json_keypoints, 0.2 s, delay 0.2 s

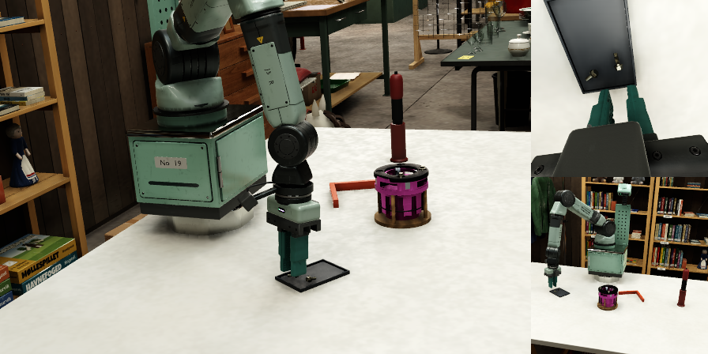R 323 -289 43, -5 -7 -100, 86 -51 0, 21. Camera 847 -1475 603, -41 86 -29, 91 40 -8
{"arm": {"points": [328.9, -279.9, 162.1, 305.6, -278.6, 42.7, 340.5, -299.2, 42.5]}}

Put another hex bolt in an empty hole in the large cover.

{"arm": {"points": [332.6, -277.8, 157.6, 311.7, -278.0, 38.2, 342.0, -295.6, 38.0]}}
